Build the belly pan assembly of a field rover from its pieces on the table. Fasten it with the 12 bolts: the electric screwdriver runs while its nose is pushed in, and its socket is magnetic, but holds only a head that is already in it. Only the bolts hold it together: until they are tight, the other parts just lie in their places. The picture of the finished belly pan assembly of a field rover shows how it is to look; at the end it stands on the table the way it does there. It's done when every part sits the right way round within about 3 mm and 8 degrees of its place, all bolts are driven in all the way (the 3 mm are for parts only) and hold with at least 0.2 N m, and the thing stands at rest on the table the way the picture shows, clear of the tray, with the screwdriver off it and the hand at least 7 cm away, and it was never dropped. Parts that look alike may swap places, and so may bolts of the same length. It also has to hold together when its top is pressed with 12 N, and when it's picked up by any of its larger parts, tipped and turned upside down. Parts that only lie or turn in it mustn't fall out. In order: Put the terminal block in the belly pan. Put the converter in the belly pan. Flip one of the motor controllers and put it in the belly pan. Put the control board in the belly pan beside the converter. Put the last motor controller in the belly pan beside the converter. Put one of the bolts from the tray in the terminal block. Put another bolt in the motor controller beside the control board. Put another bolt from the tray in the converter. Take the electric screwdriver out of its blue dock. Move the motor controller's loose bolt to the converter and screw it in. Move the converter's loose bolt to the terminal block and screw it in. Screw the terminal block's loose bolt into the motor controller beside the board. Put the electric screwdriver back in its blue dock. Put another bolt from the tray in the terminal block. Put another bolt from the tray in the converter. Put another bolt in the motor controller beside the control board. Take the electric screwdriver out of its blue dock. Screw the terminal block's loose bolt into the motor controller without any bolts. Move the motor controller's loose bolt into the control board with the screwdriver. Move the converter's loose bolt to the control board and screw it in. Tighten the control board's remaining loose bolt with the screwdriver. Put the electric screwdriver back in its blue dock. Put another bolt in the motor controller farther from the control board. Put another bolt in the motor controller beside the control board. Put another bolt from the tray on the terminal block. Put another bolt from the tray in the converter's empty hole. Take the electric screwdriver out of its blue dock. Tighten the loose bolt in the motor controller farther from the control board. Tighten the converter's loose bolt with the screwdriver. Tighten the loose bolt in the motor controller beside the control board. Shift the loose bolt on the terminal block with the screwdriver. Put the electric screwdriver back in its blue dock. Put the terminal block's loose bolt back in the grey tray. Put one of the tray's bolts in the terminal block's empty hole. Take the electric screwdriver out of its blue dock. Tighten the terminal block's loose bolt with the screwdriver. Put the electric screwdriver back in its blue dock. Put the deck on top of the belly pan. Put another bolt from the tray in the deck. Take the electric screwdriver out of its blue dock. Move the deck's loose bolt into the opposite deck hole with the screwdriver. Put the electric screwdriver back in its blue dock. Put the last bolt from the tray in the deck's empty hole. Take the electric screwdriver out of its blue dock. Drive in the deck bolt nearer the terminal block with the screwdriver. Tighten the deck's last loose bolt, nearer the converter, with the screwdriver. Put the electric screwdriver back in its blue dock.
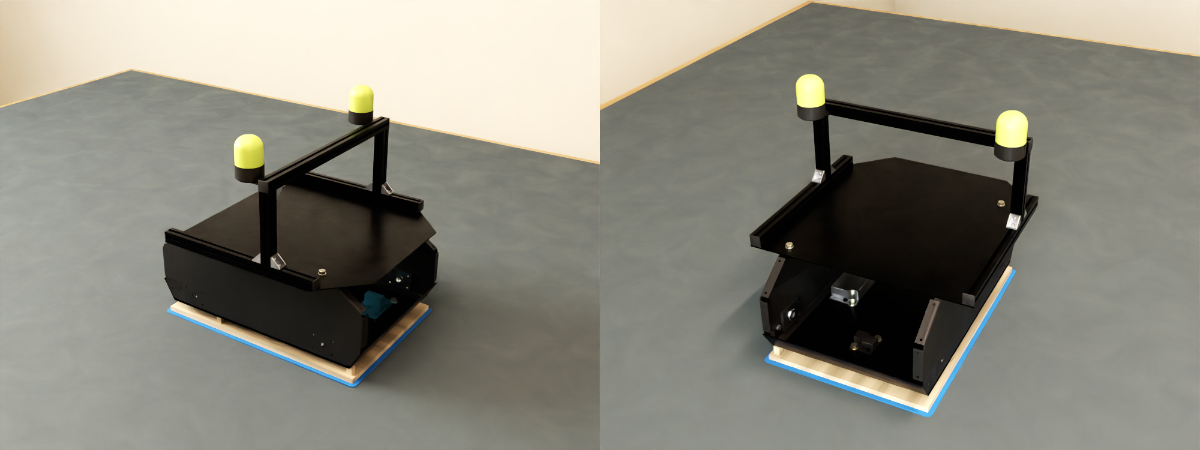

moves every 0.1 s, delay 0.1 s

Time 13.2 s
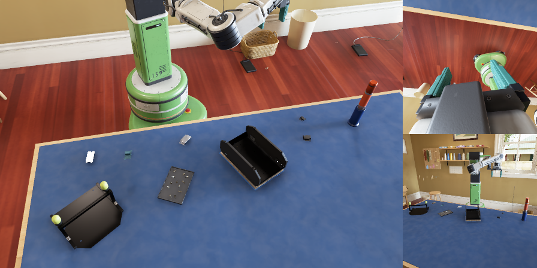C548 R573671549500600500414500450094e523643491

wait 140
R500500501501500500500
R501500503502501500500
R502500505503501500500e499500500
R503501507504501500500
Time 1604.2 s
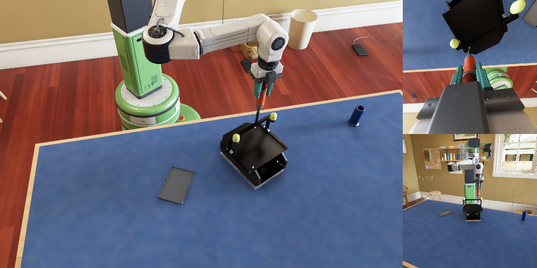C548 R557695470500600501406500467030e472639465

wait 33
R500499501
R499502503
R499506506499500499500
R499507504
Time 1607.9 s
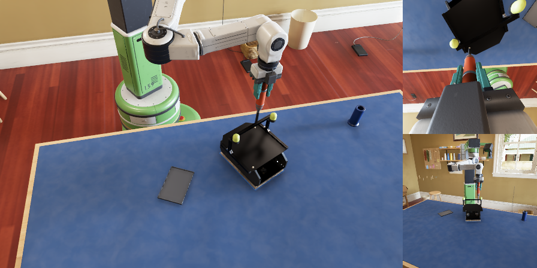C548 R557695470500600501406500467030e471640465

R500507501500501500500
R499507500e500501501
R499506500
R500504500
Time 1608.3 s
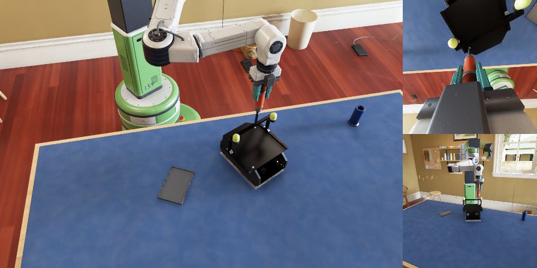C548 R557699471500600501405500468030e471642466

R500504500
R500501500
hold
hold
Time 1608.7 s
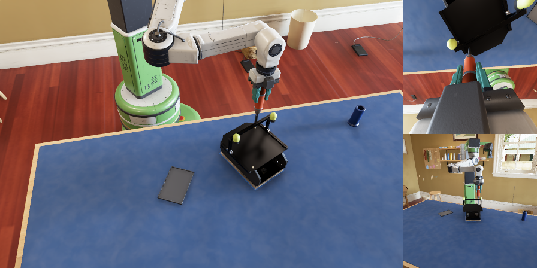C548 R557701471500600501405500468030e471642466

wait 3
R500500500
R500501500
hold
R500500500
hold
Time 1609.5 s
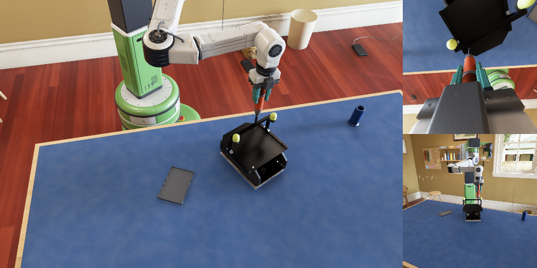C548 R557701471500600501405500468030e471643466

R500500500
R500499500
hold
hold
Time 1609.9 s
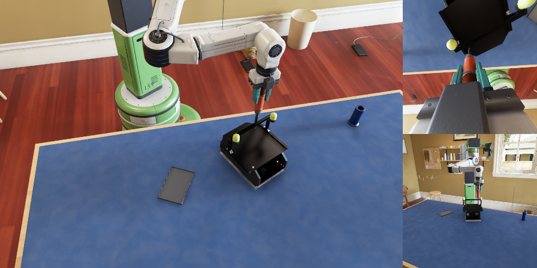C548 R557702471500600501405500468030e471643466

hold
hold
hold
hold
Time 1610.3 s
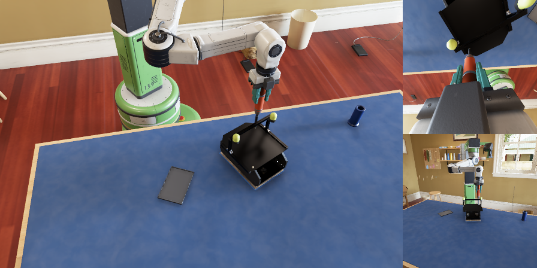C548 R557702471500600501405500468030e471643466

R499500500
R499502500
R499504500
hold
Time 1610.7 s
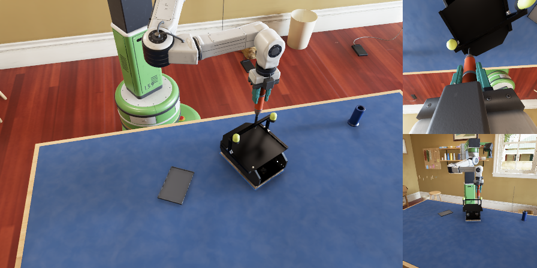C548 R557702471500600501405501468030e471643466

hold
R500503501
hold
R500503501
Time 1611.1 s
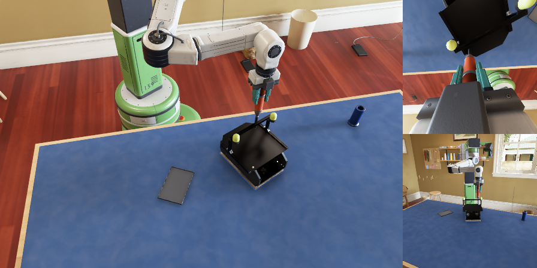C548 R557702470501600500405501468030e471643467

R499503501
R499504501
hold
hold
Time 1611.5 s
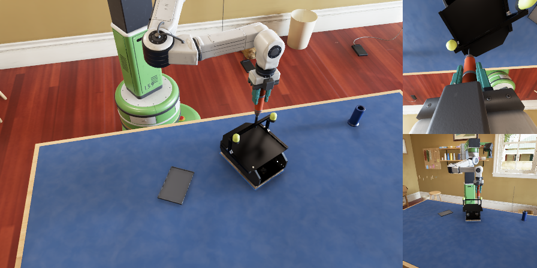C548 R557703471500600500405501468030e471644467

hold
hold
hold
R500504501
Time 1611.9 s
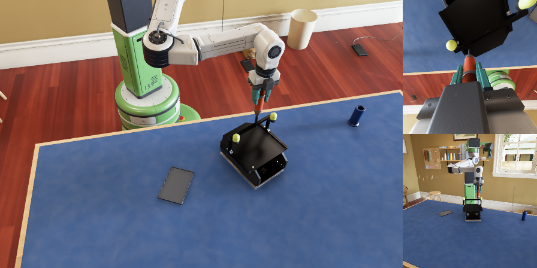C548 R557703471500600500405501468030e471644467

hold
hold
hold
hold
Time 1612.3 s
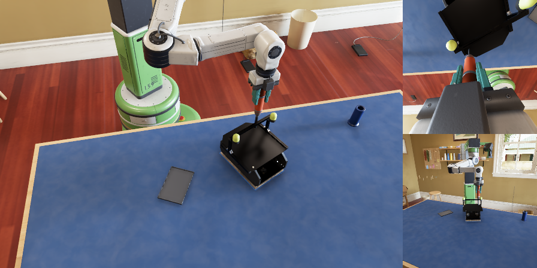C548 R557703471500600500405500468030e471644467

R499503501
hold
hold
hold
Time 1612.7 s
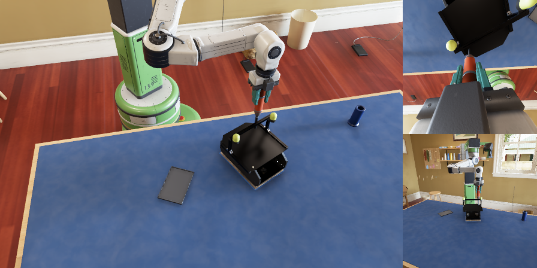C548 R557703470500600500405500468030e471644467

hold
hold
hold
Re510586531
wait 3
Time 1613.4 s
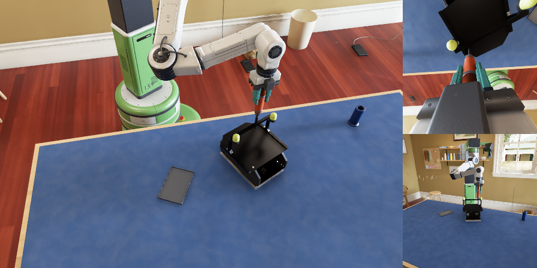C548 R557703471500600500406500467030e473665474

hold
hold
R500503501
hold
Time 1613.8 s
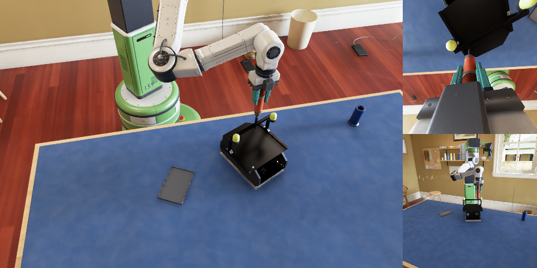C548 R557703471501600500405501468030e473665474

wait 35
R500504501
hold
hold
hold
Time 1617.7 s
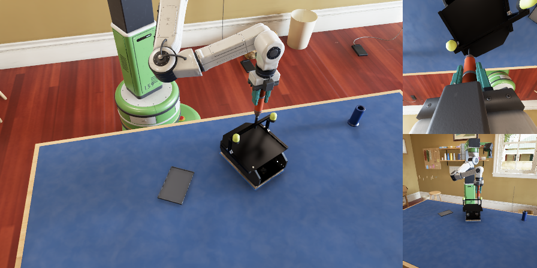C548 R557703471500600500405500468030e473665474

hold
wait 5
R499504501
hold
hold
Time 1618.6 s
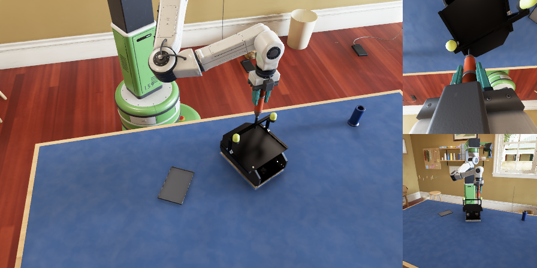C548 R557704471501600500405501468030e473665474

hold
hold
Re515542524
hold
hold
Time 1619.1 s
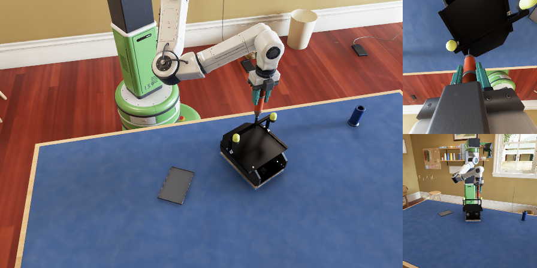C548 R557704471500600500405500468030e476672478

hold
R500504501
hold
hold
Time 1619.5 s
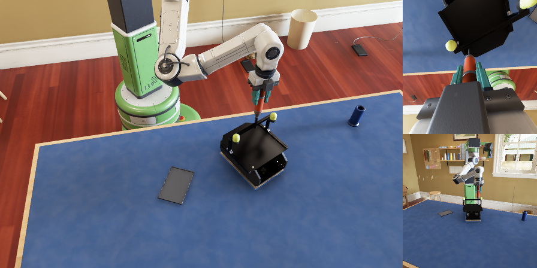C548 R557704470500600500405501468030e477676480

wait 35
R500502501
R500498501e498495497
R500493501e497488492
R500488501e496481488
R500482501e496475485
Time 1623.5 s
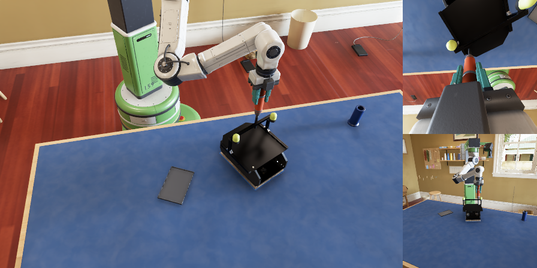C548 R557702470500600500405500468030e477673479

R501478501e496471484
R501481501e497473486
R500488500
hold
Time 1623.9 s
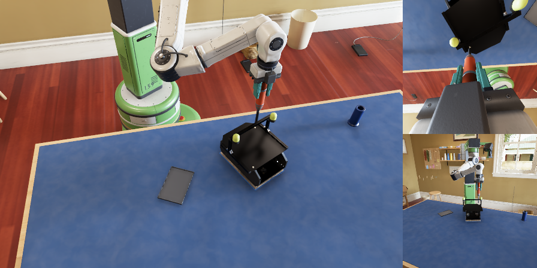C548 R557694471500600500405500468030e475661472

hold
R500499500
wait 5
R500498500
R500491500e498487495
R500480500e497472489
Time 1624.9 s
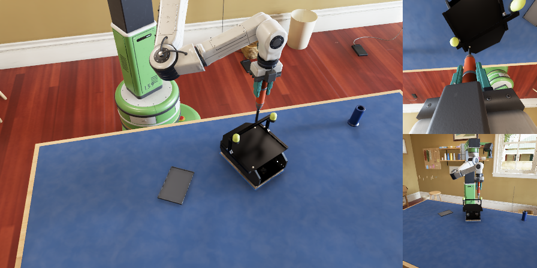C548 R557694471500600501405500468030e475661472

R499468500e495454484
R500460500e495439483
R500458500e495434487
R501461500e496439492
